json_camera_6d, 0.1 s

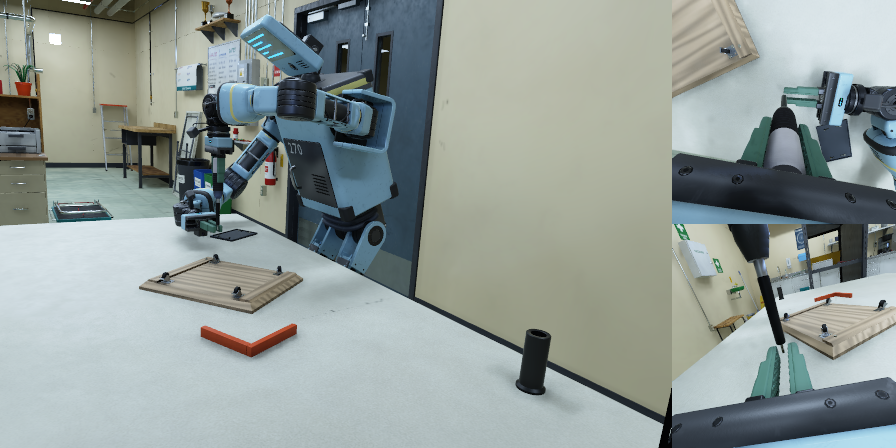R -369 14 1500, 68 23 -70, -73 9 -68, 12. L -353 -138 1462, -5 98 20, -55 -20 81, 31. Base. Camera 419, 6 -98 -20
{"right": {"position": [-0.369, 0.014, 1.500], "rotation": [0.087, -0.970, -0.228, -0.729, 0.094, -0.678], "gripper": 0.012}, "left": {"position": [-0.353, -0.138, 1.462], "rotation": [-0.836, 0.067, -0.545, -0.547, -0.195, 0.814], "gripper": 0.031}, "base": [0.000, 0.000, 0.000]}

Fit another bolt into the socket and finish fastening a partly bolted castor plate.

{"right": {"position": [-0.369, 0.015, 1.501], "rotation": [0.087, -0.970, -0.229, -0.730, 0.094, -0.677], "gripper": 0.012}, "left": {"position": [-0.351, -0.155, 1.459], "rotation": [-0.836, 0.067, -0.545, -0.546, -0.199, 0.813], "gripper": 0.000}, "base": [0.000, 0.000, 0.000]}
